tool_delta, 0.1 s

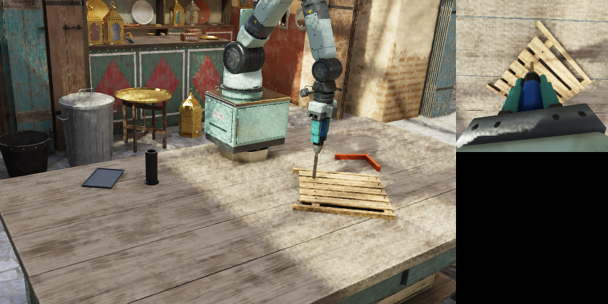R 319 475 1465, 0 100 0, 69 0 72, 32. Camera 645, 2 35 94, 100 -4 0

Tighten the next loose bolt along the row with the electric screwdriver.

R501499504500500500490
